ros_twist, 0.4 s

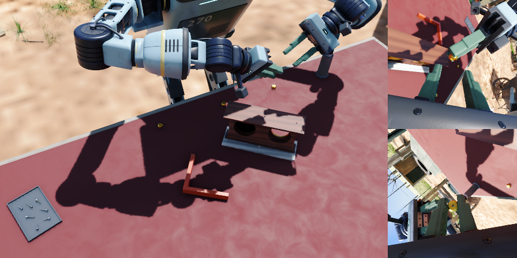R 505 -14 1020, 8 86 -51, -44 -43 -79, 17. L 492 50 1042, 5 -87 -50, -68 -39 62, 34. Base. Camera 1165 -598 1727, -60 30 -74, 44 90 0

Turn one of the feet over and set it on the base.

right_twist: {linear: {x: -0.009, y: 0.030, z: 0.010}, angular: {x: 0.03, y: 0.10, z: -0.05}}
right_gripper: {position: 0.000}
left_twist: {linear: {x: 0.000, y: 0.000, z: 0.000}, angular: {x: 0.00, y: 0.00, z: 0.00}}
left_gripper: {position: 0.034}
cmd_vel: {linear: {x: 0.000, y: 0.000}, angular: {z: 0.000}}
